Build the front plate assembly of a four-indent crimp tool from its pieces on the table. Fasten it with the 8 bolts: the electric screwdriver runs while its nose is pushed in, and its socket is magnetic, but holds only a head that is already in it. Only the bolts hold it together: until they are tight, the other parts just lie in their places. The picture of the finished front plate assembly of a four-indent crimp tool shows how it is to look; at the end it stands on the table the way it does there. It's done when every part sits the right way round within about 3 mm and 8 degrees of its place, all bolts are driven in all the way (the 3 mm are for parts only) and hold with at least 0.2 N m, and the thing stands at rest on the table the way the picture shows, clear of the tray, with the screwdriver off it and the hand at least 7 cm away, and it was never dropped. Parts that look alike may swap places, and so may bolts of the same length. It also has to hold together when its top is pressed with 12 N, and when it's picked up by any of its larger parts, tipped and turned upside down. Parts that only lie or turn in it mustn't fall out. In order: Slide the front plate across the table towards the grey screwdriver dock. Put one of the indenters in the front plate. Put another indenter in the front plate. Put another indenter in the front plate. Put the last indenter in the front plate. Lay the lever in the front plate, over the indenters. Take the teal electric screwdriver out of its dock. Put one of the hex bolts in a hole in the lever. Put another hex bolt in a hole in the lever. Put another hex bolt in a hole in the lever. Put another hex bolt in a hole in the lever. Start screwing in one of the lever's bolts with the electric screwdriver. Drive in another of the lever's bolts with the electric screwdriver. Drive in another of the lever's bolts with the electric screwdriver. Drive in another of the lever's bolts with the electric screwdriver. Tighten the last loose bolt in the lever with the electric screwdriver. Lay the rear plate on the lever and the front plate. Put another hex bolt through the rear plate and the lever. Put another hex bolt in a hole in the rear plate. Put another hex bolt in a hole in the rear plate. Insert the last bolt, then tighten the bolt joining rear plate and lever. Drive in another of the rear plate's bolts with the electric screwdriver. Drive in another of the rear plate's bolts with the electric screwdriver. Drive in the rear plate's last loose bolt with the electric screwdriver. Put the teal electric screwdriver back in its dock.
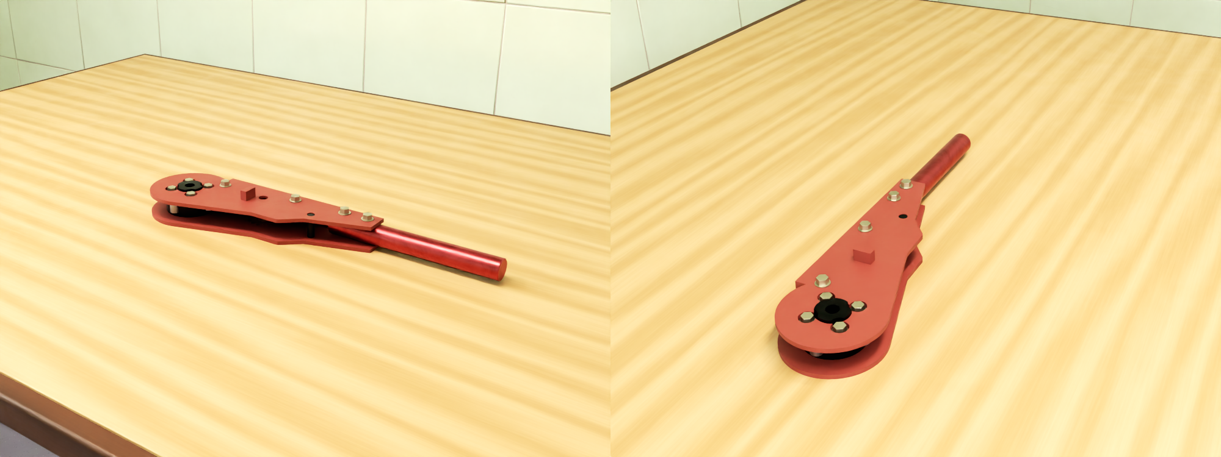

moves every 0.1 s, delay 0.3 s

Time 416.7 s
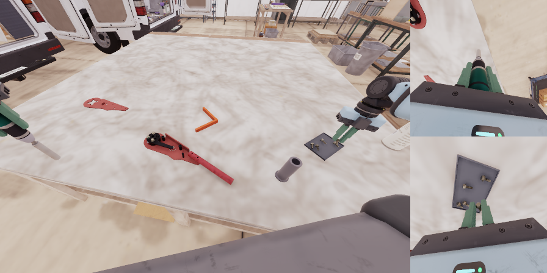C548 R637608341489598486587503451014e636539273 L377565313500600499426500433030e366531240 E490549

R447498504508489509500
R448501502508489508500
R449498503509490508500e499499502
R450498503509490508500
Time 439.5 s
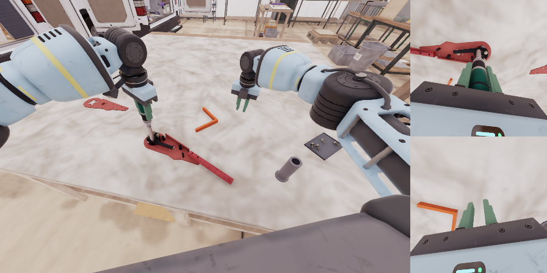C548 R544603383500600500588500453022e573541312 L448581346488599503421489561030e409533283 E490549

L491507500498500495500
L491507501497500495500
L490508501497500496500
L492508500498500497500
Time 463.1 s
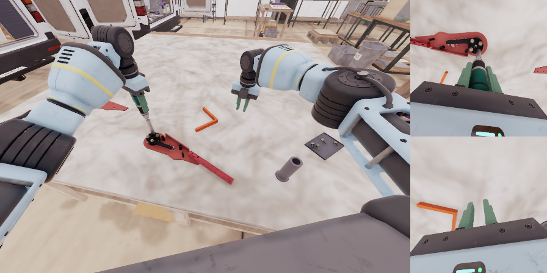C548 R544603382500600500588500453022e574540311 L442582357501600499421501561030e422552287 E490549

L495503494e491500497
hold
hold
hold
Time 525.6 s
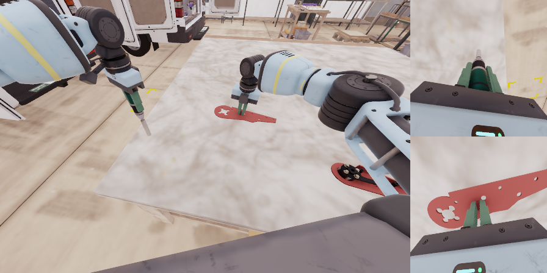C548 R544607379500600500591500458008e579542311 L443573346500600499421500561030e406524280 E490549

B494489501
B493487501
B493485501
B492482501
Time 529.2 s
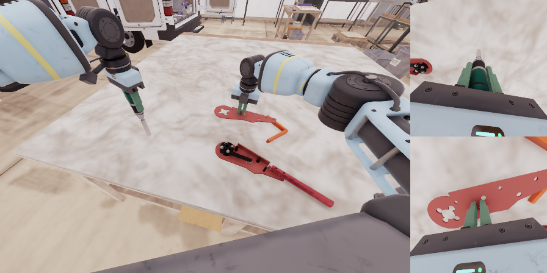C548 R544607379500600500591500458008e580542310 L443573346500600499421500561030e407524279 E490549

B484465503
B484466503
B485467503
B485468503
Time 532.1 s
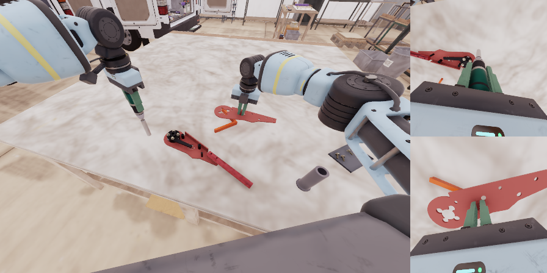C548 R544607379500600500591500458008e579542311 L443573346500600499421500561030e405524280 E490549

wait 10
R494497496500501500500 L495498495
R485495491500502500500 L487496488
R475493485500503500500 L478493480
R468492481500504500500 L471491473
R463492478500504500500 L467490469
R459491477500504500500e490492501 L466489468e465495470
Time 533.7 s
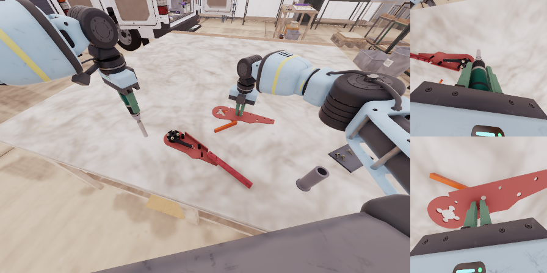C548 R540606377500600500590500455008e579542311 L440572343499600500421500561030e402524278 E490549

R458492476500505500500 L466489469
R460492475500505500500 L467490471
R460492476500505501500e483493501 L473492476
R461491477500505501500 L481495482
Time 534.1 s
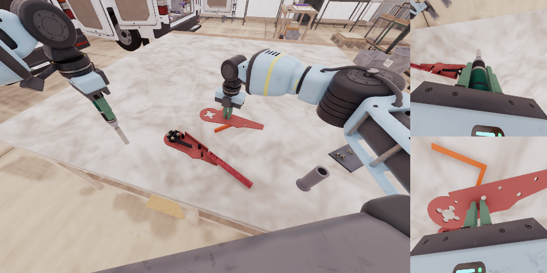C548 R522603366500600500586500448008e575539311 L424567329500600500421500561030e384522264 E490549

R460491477500505500500 L490497490500500500500
R460492476499505500500e476495500 L496500496
R459490477500505500500
R461491477500505500500
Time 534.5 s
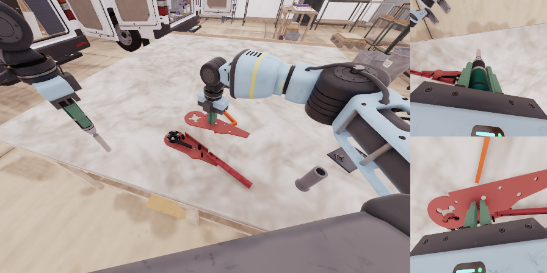C548 R504602357500600500581500442008e567538312 L415567322500600500421500561030e376523256 E490549

R463491478500504500500
R465491478500504501500e475494496 L500499499
R470492482500503501500
R478494487500502500500
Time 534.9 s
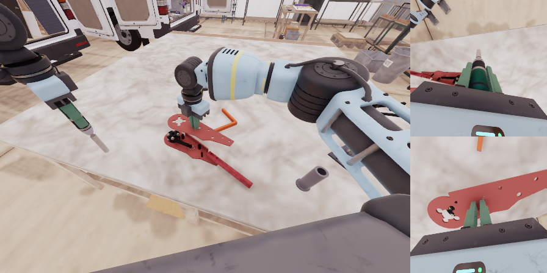C548 R489598348500600500577500436008e558536311 L415566321500600500421500561030e376523255 E490549

R489499492
R495497497500501500500
hold
hold
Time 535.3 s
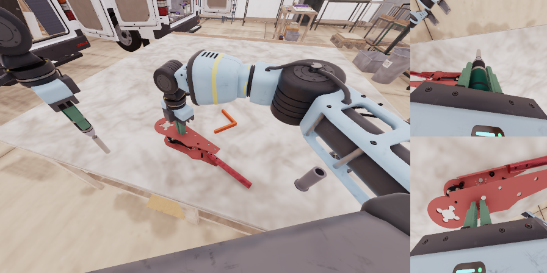C548 R477598341500600499574499433008e547536310 L415568322500600500421500561030e376524256 E490549

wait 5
R500498500
hold
hold
hold
hold
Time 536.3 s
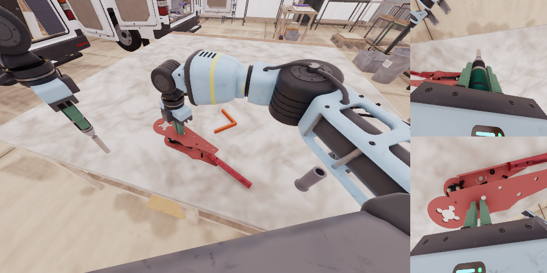C548 R477598341500600499574499432008e547536310 L415568322500600500421500561030e376524256 E490549

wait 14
R502501501
R505509504501500500500
R508518506501501500500
R509524507
R509526507501501501500
R506521505
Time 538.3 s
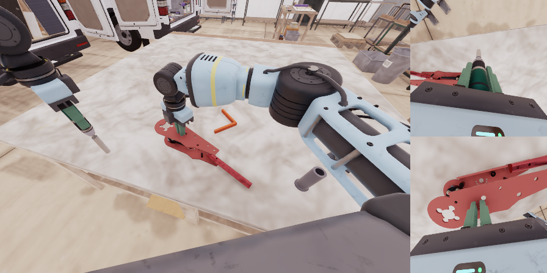C548 R478601342500600500574500432008e548537310 L415568322500600500421500561030e376524256 E490549

R503516502
R501512501
R501511499e497504499
hold
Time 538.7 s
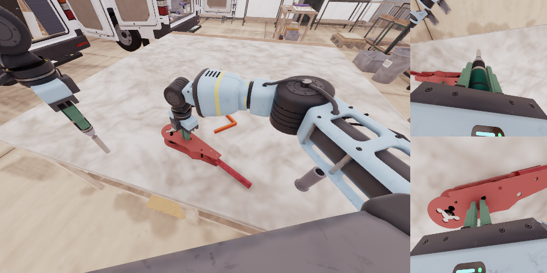C548 R481612345499600501573501431008e550544311 L415568322500600500421500561030e376524255 E490549

R500500500
hold
hold
hold
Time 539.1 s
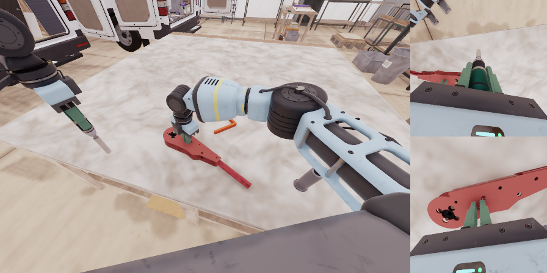C548 R482618346500600501573501431008e549547311 L415569322500600500421500561030e376524256 E490549

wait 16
R500500500
R500501500
R501501499
R501502499
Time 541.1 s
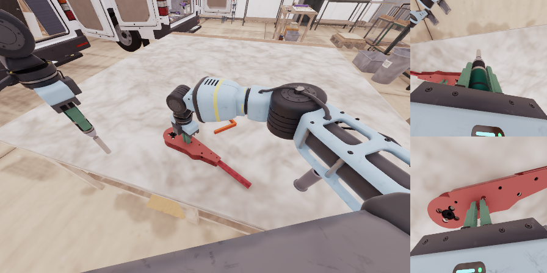C548 R481618346499600501573501431008e549547310 L415569322500600500421500561030e376524256 E490549

R501503500
R501503500
R501502500
R500503500
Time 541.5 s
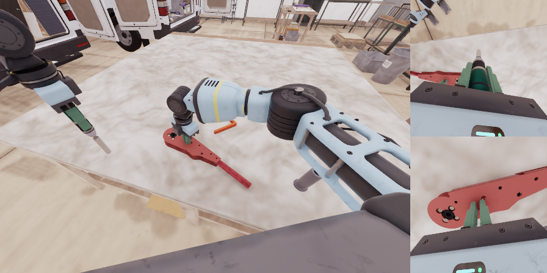C548 R481619346499600501573501432008e549548311 L415569322500600500421500561030e376524256 E490549

R500498500
hold
R501498500
hold
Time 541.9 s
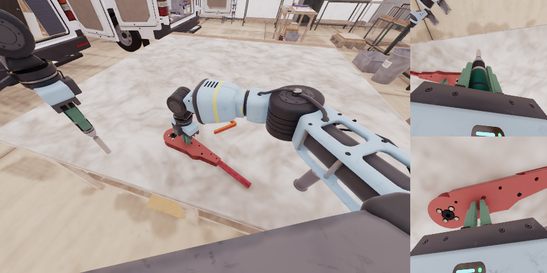C548 R481620346499600501573501432008e549549311 L415569322500600500421500561030e376524256 E490549

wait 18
R501500500500500500514
R501500500500500500512
hold
hold
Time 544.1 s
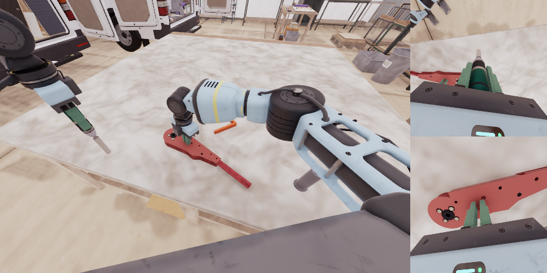C548 R481619346499600501573501432008e549549310 L415569322500600500421500561030e376524256 E490549

hold
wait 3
R500495500
R500485500
R500479500
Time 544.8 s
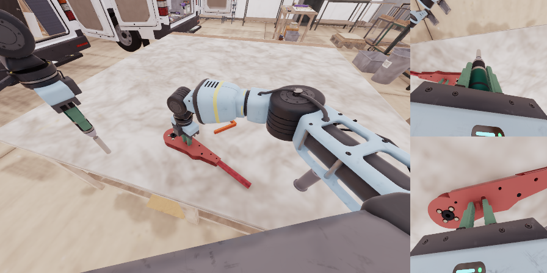C548 R482619346499600501573501432020e549549311 L415569322500600500421500561030e376524256 E490549

R500480500
R500487500
R500494500
hold
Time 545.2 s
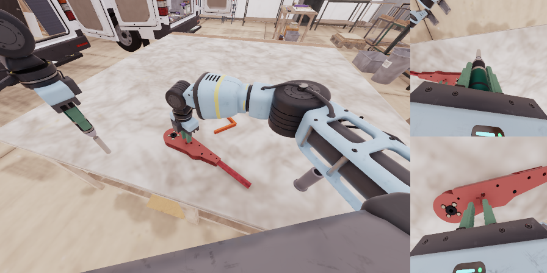C548 R482613346499600501573501432020e550546311 L415569322500600500421500561030e376524256 E490549

hold
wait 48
R505500500500504500500
R514500499500511499500
R524500499500519499500
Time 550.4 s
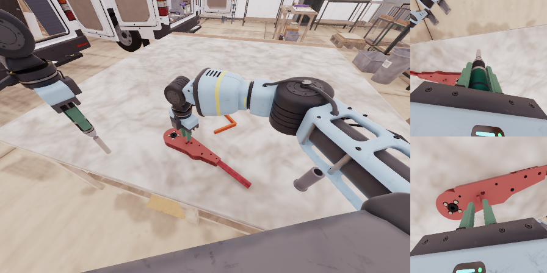C548 R481611346499600501573501432020e550544311 L415569322500600500421500561030e376524256 E490549

R533500499499527500500e532494504
R539500499499533500500
R542500499499536499500
R542500498498536499500
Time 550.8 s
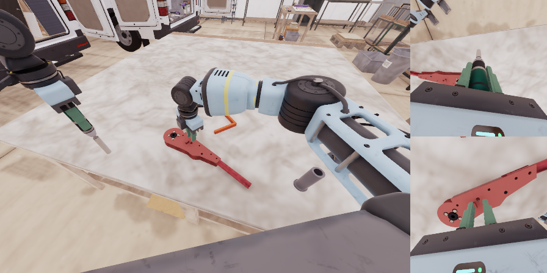C548 R489611345500600501557500418020e556544312 L415569322500600500421500561030e376524256 E490549

R543500498498536499500e538495497
R542500498499536499500
R541500498499537498500
R542500499499537498500
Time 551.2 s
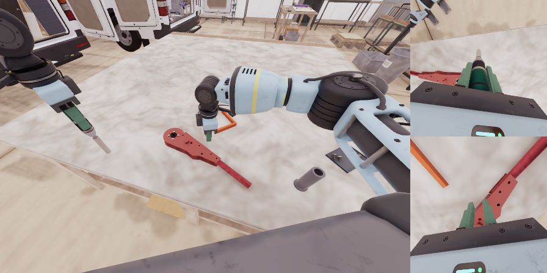C548 R507611345501600498508498400020e573542312 L415569322500600500421500561030e376524256 E490549

R543501498499537498500e534496490
R544501498499537498500
R544499498499536498500
R544500498499536498500
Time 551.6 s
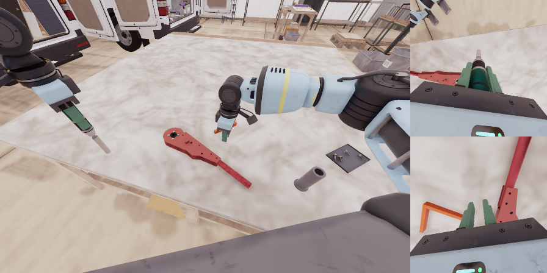C548 R525610344502600497454498411020e588540309 L415568322500600500421500561030e376524256 E490549

R543499499499536497500e529496485
R543500498499537497500
R542500497500536497500
R543501496500536496500
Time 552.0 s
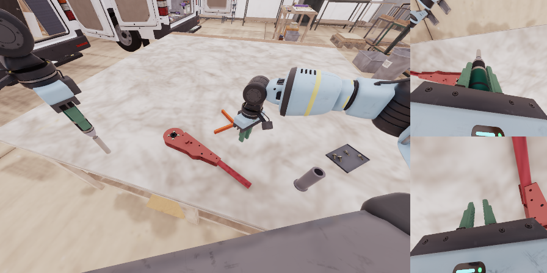C548 R546611343502600494411499454020e606539302 L415569322500600500421500561030e376524256 E490549

R542500497500536496500e523498483
R542500498500536497500
R543500498500536497500
R544501498499537496500
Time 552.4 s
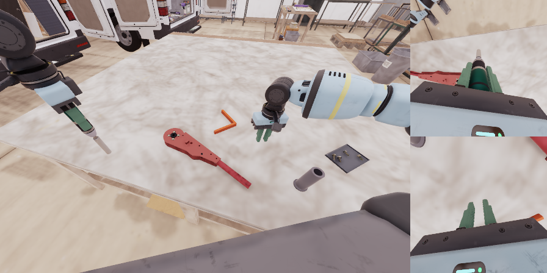C548 R563611342503600493400503500020e615540296 L414569322500600500421500561030e376524256 E490549

R544501498500537496500e518499482
R544501498500536496500
R543500498500536495500
R542500498500536495500
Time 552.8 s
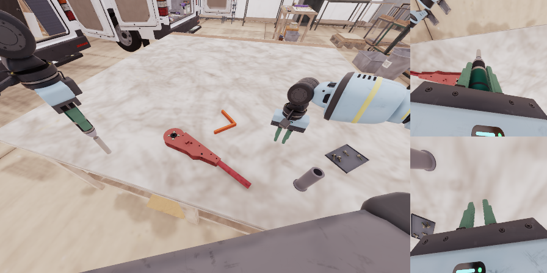C548 R581612342503599490416508553020e625540288 L414569322500600500421500561030e376524256 E490549

R542500498501536495500
R543500497501536495500
R543500496500536495500e510499487
R543500497500535495500
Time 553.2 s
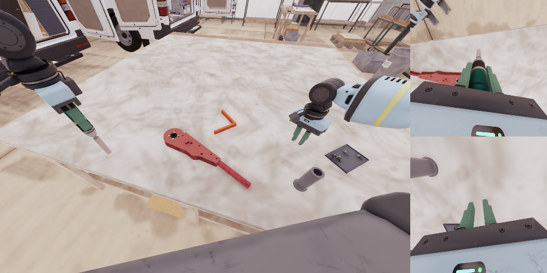C548 R600612341504599488456512589020e631540281 L414570322500600500421500561030e376524256 E490549

R544499498501536494500
R545499498501536494500
R544501498501536494500
R542501499501536493500e501499497
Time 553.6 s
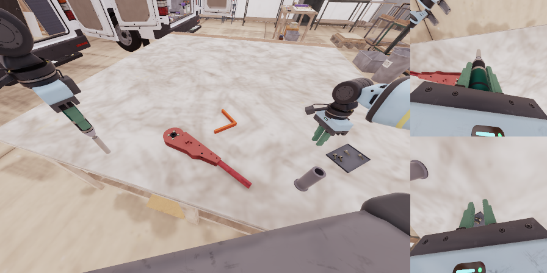C548 R619611339504599487509513599020e636539274 L415568322500600500421500561030e376524256 E490549

R541501498501535493500
R541502498501535494500
R542503497501535493500
R536504499501530494500
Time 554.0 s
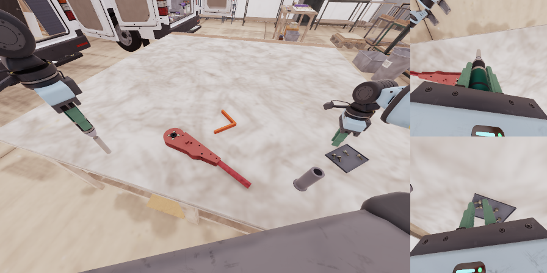C548 R638612339506599485560509579020e637542272 L414570322500600500421500561030e376525256 E490549

R526512500501521496500
R515518500500512497500
R506519500500505498500
R500515500
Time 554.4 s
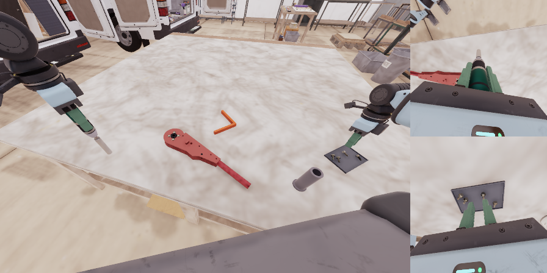C548 R655616338506598483592501540020e636544274 L414570322500600500421500561030e376525256 E490549

hold
R500501500
hold
hold
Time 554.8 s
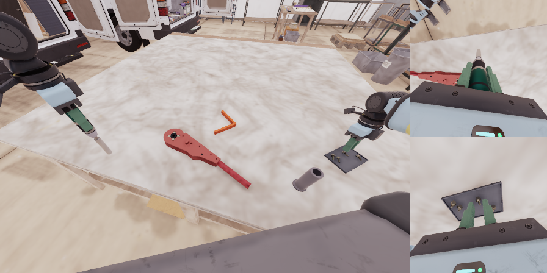C548 R657622338507598483593500536020e635546275 L414570322500600500421500561030e376525256 E490549

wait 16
R500504500
R500509501500498500500
R500512501
R500512501500499500500
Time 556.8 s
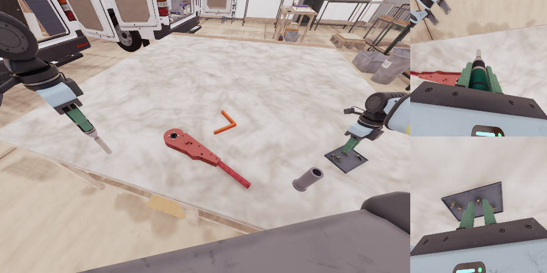C548 R657622338507598483593500536020e635546275 L414570322500600500421500561030e376525256 E490549

R499509500
hold
R500500500
hold
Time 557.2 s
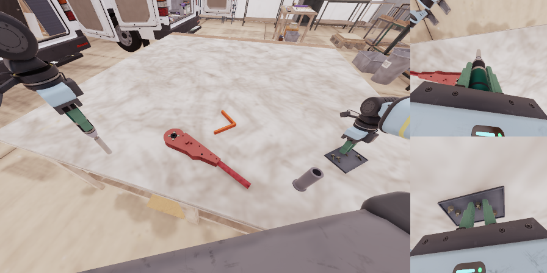C548 R657627338507598483593500538020e634548277 L414570322500600500421500561030e376525256 E490549

hold
hold
R500500500500500500480
hold
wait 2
